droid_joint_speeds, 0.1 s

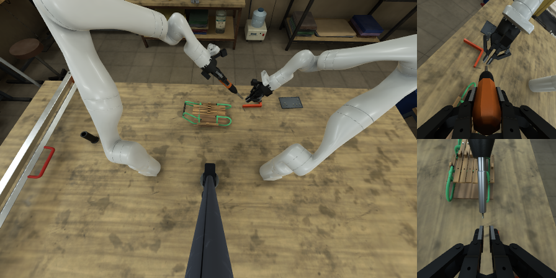R joints -47 52 -61 108 13 40 80, 478 -229 126, 0 57 -82, 100 0 0, 10. L joints 6 30 -26 94 -37 45 55, 474 -60 262, -3 -67 -74, -84 -38 38, 33. Camera -101 2 803, 40 1 -91, 3 -100 0

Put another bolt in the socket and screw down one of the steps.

[-0.02, -0.06, -0.08, 0.05, -0.07, 0.05, -0.02, 0.93, 0.23, -0.27, 0.26, -0.26, 0.62, 0.74, -0.50, 0.73]
